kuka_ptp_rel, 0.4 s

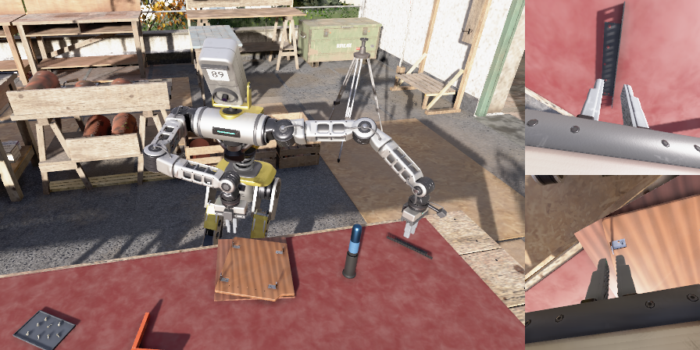R joints 87 -5 -97 85 -92 83 -96, 357 111 103, -1 0 -100, -12 99 0, 12. L joints 46 104 -90 56 -53 62 1, 136 743 70, -1 -1 -100, 86 -52 0, 26. Torso joints 373. Base. Camera 1331 532 1005, -81 -25 -53, -30 95 0

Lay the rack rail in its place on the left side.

R: PTP_REL {A1 0.01, A2 0.05, A3 0.00, A4 0.09, A5 -0.01, A6 -0.02, A7 0.03}
L: PTP_REL {A1 -0.92, A2 -2.27, A3 -3.26, A4 -1.17, A5 3.36, A6 -3.29, A7 4.92}
